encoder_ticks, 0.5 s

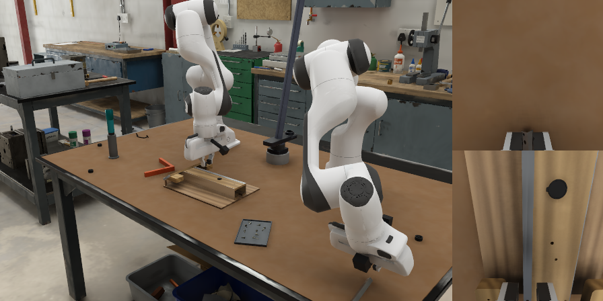R joints 2 15 38 147 -23 22 -33, 376 -49 88, -1 2 -100, 100 6 -1, 17. L joints -9 47 -28 99 7 63 -36, 518 713 46, -46 -2 -88, -3 100 -1, 9. Camera 1455 1135 686, -67 -67 -33, -70 71 -1
2076,2224,2475,3726,1782,2293,1677,17,1944,2579,1730,3170,2127,2768,1634,9

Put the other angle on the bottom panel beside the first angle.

2076,2223,2476,3726,1783,2293,1677,17,1928,2582,1790,3120,2011,2728,1345,21
